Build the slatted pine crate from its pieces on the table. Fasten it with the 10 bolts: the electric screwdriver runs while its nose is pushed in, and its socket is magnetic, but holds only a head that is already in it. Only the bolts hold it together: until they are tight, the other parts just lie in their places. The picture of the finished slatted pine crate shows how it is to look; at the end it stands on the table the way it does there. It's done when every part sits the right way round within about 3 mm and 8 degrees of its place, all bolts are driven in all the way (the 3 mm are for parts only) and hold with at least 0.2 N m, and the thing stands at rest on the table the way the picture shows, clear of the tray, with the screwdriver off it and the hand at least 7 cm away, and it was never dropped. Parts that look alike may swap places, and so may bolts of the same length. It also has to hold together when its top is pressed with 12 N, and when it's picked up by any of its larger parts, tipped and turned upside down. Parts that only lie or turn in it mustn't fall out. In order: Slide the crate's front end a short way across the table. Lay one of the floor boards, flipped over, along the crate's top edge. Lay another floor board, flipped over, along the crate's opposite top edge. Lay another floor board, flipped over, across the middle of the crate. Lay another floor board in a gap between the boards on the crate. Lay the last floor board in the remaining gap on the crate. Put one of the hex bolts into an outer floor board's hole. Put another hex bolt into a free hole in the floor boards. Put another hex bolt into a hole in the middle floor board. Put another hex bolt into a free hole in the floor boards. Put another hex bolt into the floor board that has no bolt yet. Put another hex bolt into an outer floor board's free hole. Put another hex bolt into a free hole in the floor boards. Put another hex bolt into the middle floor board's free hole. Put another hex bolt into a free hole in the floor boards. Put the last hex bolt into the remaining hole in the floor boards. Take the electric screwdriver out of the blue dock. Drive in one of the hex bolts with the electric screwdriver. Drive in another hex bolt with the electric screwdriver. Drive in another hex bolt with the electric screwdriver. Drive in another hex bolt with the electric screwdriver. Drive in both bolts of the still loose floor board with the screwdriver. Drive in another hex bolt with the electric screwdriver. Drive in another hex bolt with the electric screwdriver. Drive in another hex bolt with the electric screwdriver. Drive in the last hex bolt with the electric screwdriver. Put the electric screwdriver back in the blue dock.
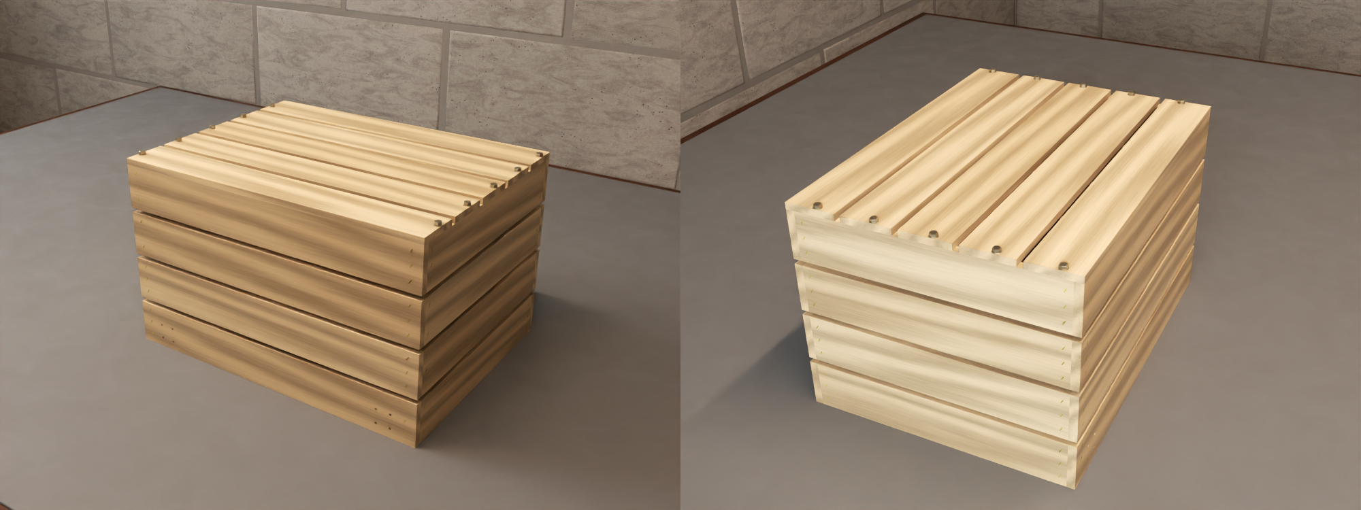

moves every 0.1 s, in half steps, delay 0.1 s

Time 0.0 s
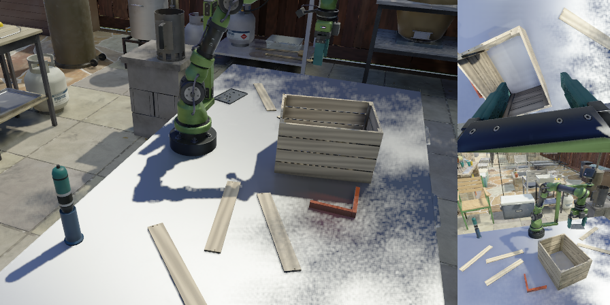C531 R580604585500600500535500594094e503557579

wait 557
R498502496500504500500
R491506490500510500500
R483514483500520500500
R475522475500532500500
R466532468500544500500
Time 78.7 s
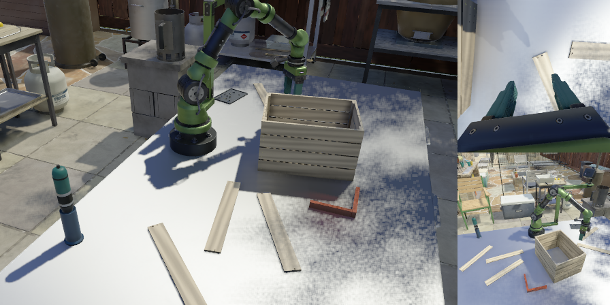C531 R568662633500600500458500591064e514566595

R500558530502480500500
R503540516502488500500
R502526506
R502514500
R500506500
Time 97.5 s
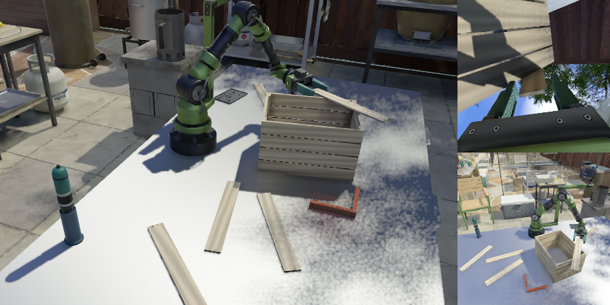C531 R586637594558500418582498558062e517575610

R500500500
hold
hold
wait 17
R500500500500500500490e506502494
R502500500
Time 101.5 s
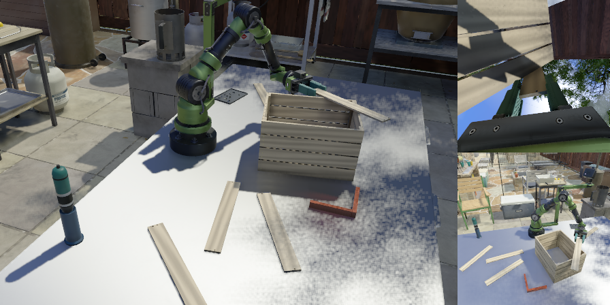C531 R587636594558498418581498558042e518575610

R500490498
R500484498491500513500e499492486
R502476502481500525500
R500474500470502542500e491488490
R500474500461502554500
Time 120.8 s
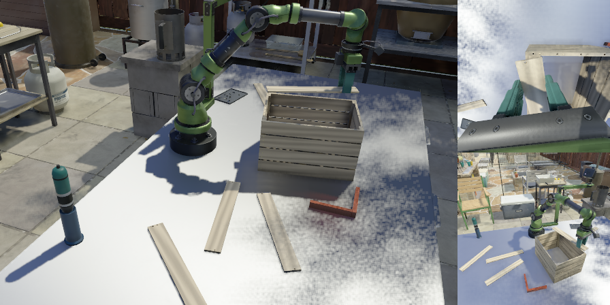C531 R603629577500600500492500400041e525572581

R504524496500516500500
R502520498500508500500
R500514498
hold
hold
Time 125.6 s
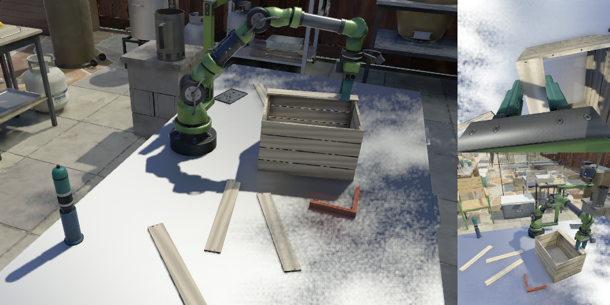C531 R603634577500600500484500401041e526572581

R500510502
hold
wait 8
R498500500
hold
hold
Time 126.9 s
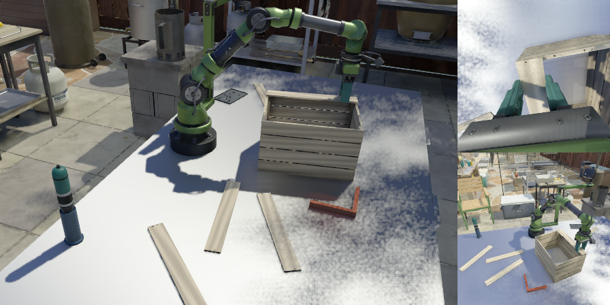C531 R603635577500600500484500401041e526572582

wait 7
R498502500
R498504498
R498506498
R500506500
R500506502
R500504500500498500500
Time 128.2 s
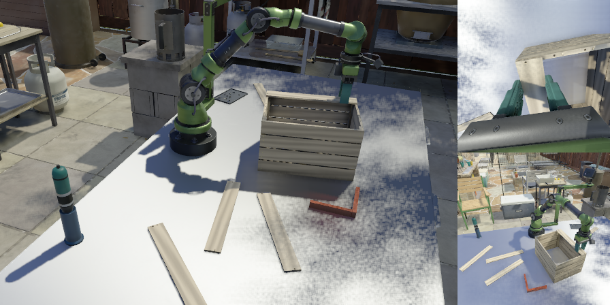C531 R603636577500600500484500401041e526572582

R498504500e498498492
hold
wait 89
R500502500500500500515
hold
hold
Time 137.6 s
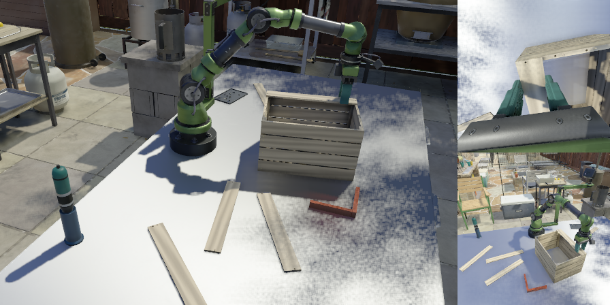C531 R603637577500600501484501401041e526572581

hold
hold
hold
hold
R500496500
R500492500
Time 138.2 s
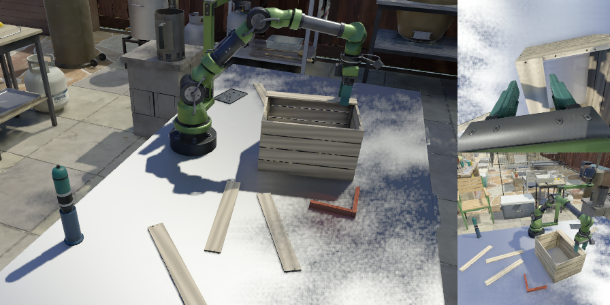C531 R603637577500600501484500401056e526572581

R500486498
R500480498
R500474498
R500472500500498500500
R500478504500496500500
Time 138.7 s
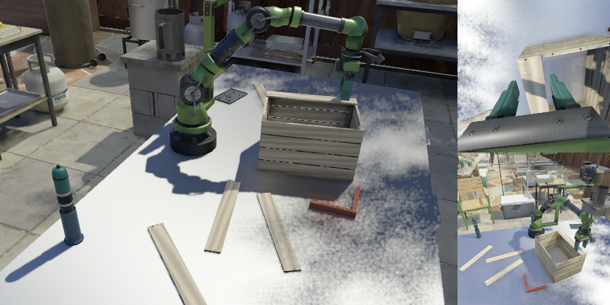C531 R603631577500600501485501401056e525571580

R500484508500490500503
R499486516500478500500
R495488526500464500508
R492492538500452500500
R490494545500442500500
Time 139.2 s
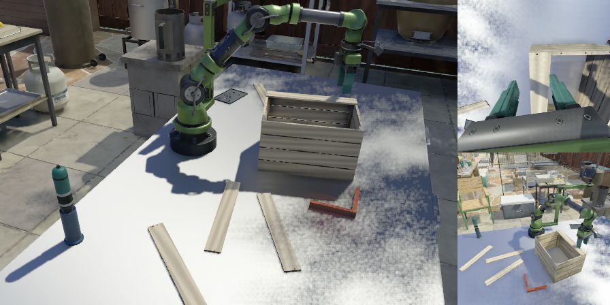C531 R602628582500600500511500401065e524571581

R491496547500438500500
R492500544500436500500
R493504548500436500500
R489506551500436500500
R487508549500436500500
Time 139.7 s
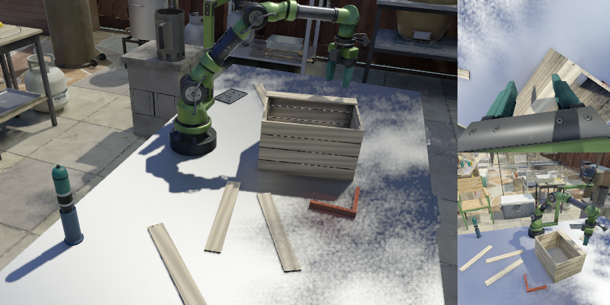C531 R599628595500600500565500424064e522569584

R485512547500438500500
R483518547500438500500
R482520545500436500500
R484522543500436500500
R484522543500436500500
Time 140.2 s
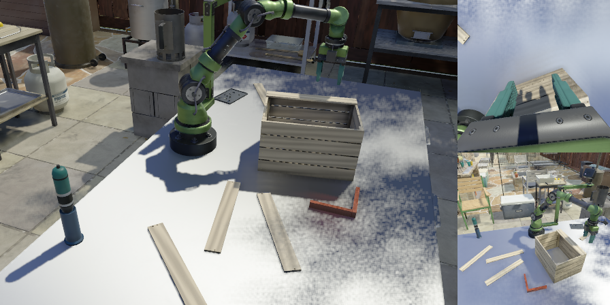C531 R594633608500600500597500474064e520568586

R482524543500436500500
R480524543500436500500
R480522543500438500500
R480522541500438500500
R480526539500436502500
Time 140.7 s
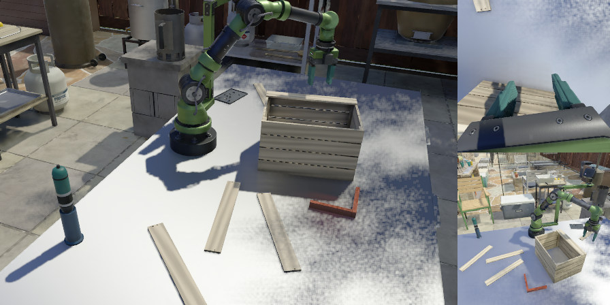C531 R589639619500600499594500533064e519567588

R480526539500436500500
R478526539500436500500e504502498
R476524541500436500500
R478524539500438500500
R476524541500438502500
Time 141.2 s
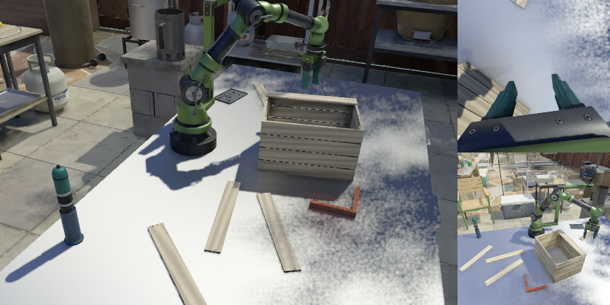C531 R583646630501600499558500581064e520568589

R476522537500436500500
R474522535500436500500
R474522535500436500500
R474524535500436500500
R476522533500438500500
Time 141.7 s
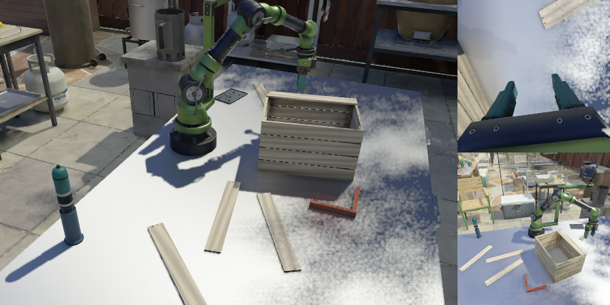C531 R575653641501600499496501600064e521569590

R474522534500438502500
R474524534500436502500
R472522532502436500500
R468522532502436500500
R468522532500436500500
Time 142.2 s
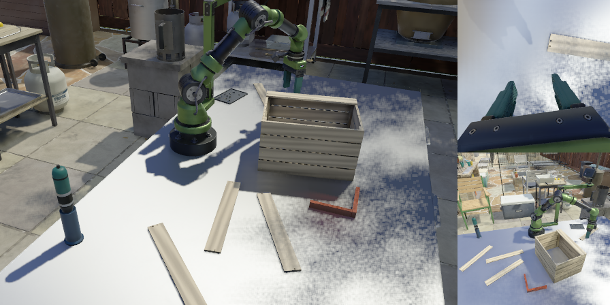C531 R567659649500600500440500580064e523571592

R468524534500436500500
R468524534500438500500e512512505
R468522530500438500500
R467520528500436500500
R465520528500436500500
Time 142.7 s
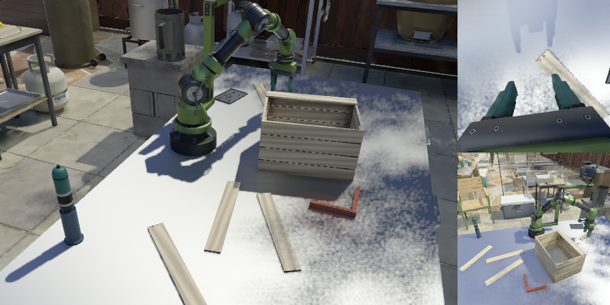C531 R559664657500600500407500537064e525574595

R465522526500440500500
R467526522500446500500
R475530517500454500500
R483528513500466500500
R490524509500480500500
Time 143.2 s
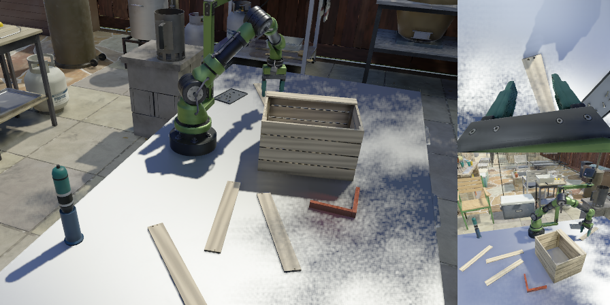C531 R552671662500600500400500491064e527577598

R494518504500492500500
R498512500
hold
hold
hold
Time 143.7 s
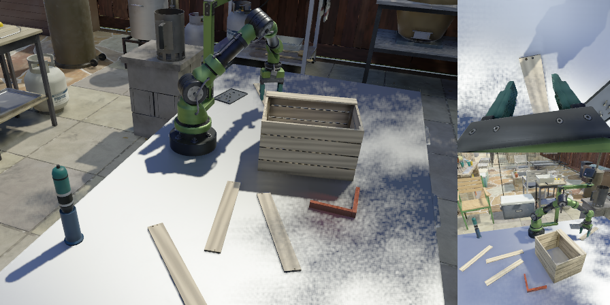C531 R551674663500600500401500488064e528578599

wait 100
R500504500
R500512502
R498520502500498500492
R498526502
R500528500502500500500
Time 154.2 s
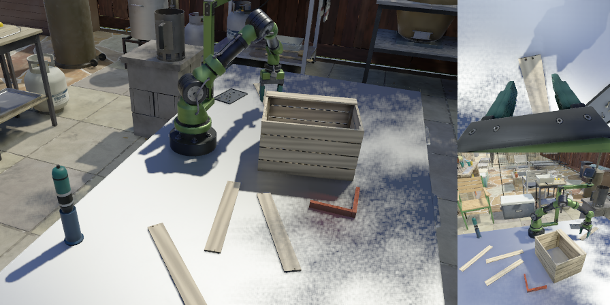C531 R551678663500600500401500487064e529580600

R500526500
R500520500
R500512500
R500506500
hold
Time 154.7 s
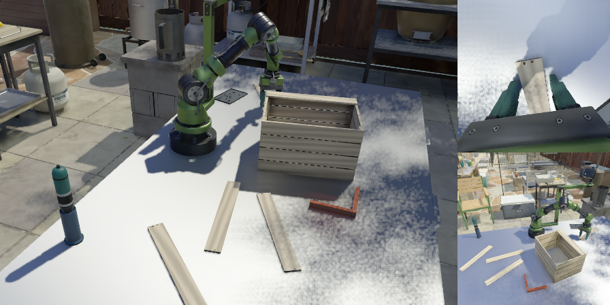C531 R551683663500600501401501487056e530582600

hold
R500500500500500500460
R500500500500500500460
R500500500500500502460
hold
R500500502500500500460
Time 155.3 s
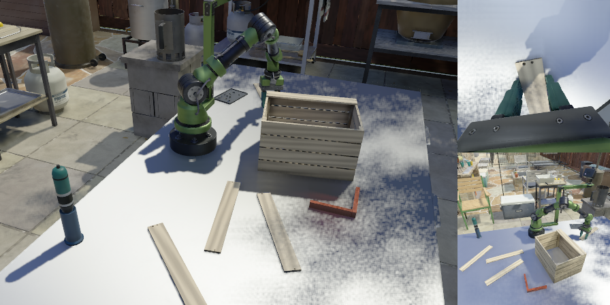C531 R551683663500600501401500487042e531583600

R500500502500500500490
R500500500500500500490
R500500500500500500490
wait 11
R500498500
R500496500
R500494500
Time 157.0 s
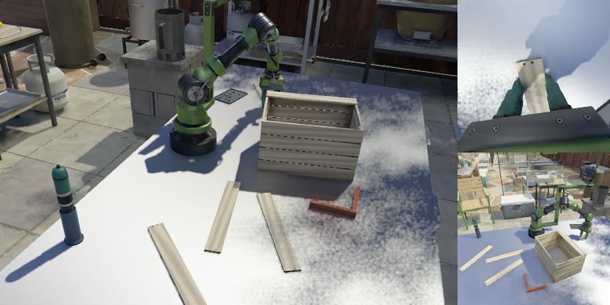C531 R551683663500600501401500487041e530582601

R500492500
R502488500
R502482500
R502478500
R502470502
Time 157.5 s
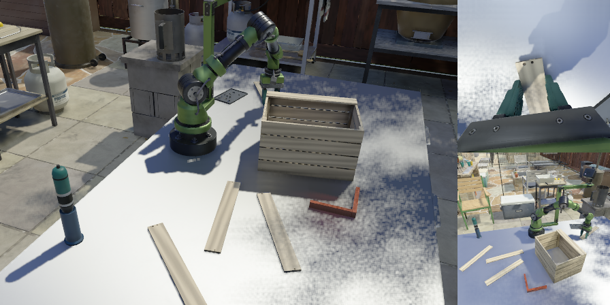C531 R551679663500600501401500487041e529581600

R502466502
R504470498500504500500
R508476492500510500500
R513472483500520500500
R520464471500532500500e491482474
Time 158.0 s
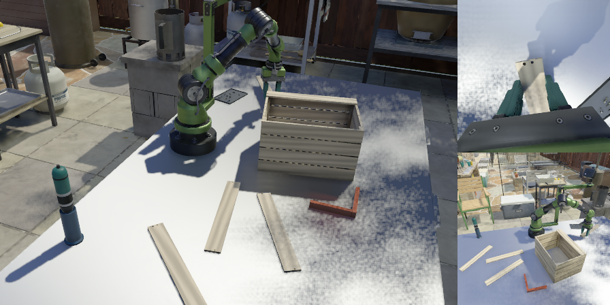C531 R552672662500600501400500492041e527577597

R528460456500544500500
R533456446500554500500
R537454440500560500500
R539454438500562502500
R537454438500562502500
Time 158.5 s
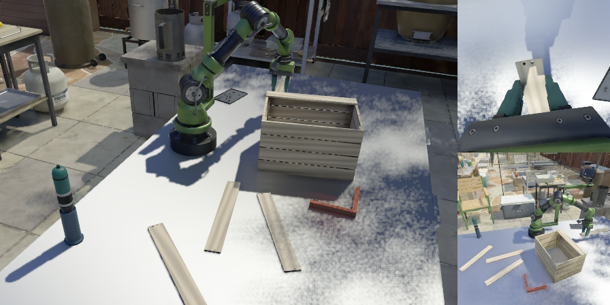C531 R561660649500600501408500539041e522570588

R531454440500562500500
R527456442500562500500
R525458443500560500500
R525456441498560500500
R523454441498562500500
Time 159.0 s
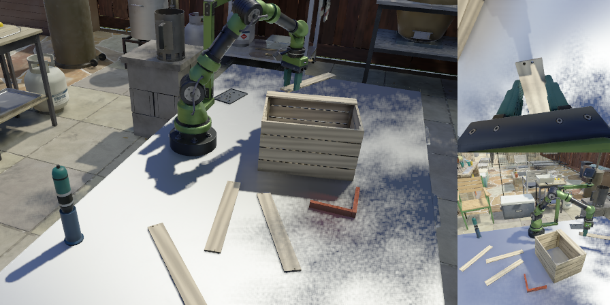C531 R570647631500600500449500586041e514564582

R519452441500562500500
R519450439500560500500
R517452439500560500500
R515454437500562500500
R510456435500562500500
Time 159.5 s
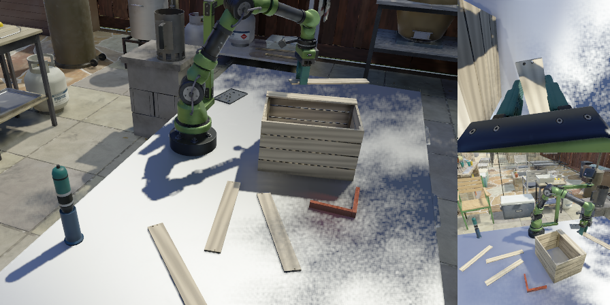C531 R575633615500600501506499600041e508559578

R508464433500560500500
R506476436500558500500
R505488442498556500500
R501506452498546502500
R500522464500534500500
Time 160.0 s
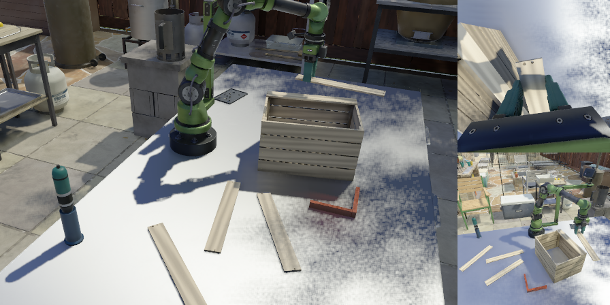C531 R576628600500600500552500585041e503558576

R501530478500520500500
R501528490500510500500
R502522496
R502516500
R502510502498500498500
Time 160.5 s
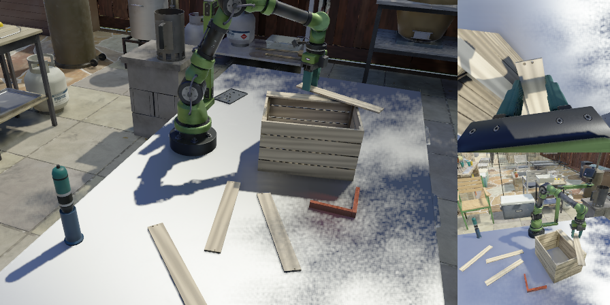C531 R577635595500600500564500577041e505558575

R502506502
hold
hold
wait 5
R500502500502500502521
hold
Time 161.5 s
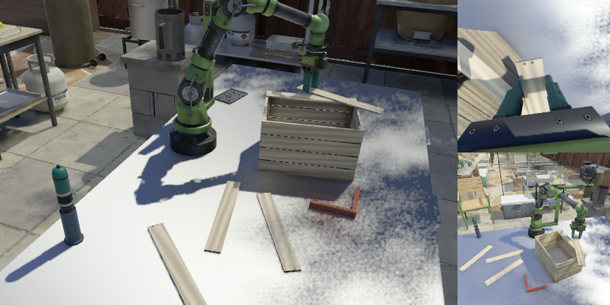C531 R577636595500600499564500577041e505558575

hold
hold
hold
hold
hold
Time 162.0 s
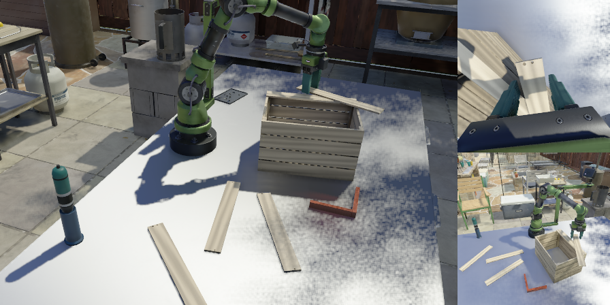C531 R577636595500600500564500577062e505558575

hold
R500498500498500496500
R500498500493500490500
R500500502485500485500
R500500502479500475500
